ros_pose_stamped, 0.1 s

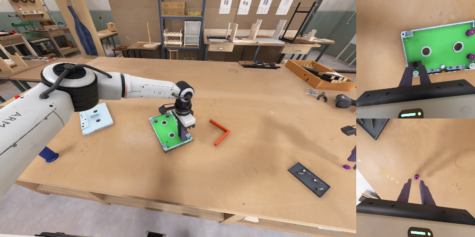R 477 -688 44, -9 -33 -94, 97 -26 0, 29. L 534 42 34, 1 1 -100, 82 57 1, 18. Base. Camera 152 11 514, 72 9 -68, 13 -99 0
right_pose: {position: {x: 0.4774, y: -0.6881, z: 0.0442}, orientation: {x: 0.782, y: 0.599, z: -0.137, w: 0.106}}
right_gripper: {position: 0.0290}
left_pose: {position: {x: 0.5337, y: 0.0419, z: 0.0337}, orientation: {x: 0.464, y: 0.886, z: 0.004, w: 0.001}}
left_gripper: {position: 0.0183}
base: {forward: 0.0000, left: 0.0000, turn_left: 0.000}

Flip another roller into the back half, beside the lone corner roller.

right_pose: {position: {x: 0.4773, y: -0.6880, z: 0.0443}, orientation: {x: 0.782, y: 0.599, z: -0.137, w: 0.106}}
left_pose: {position: {x: 0.5335, y: 0.0430, z: 0.0337}, orientation: {x: 0.464, y: 0.886, z: 0.003, w: 0.002}}
left_gripper: {position: 0.0333}
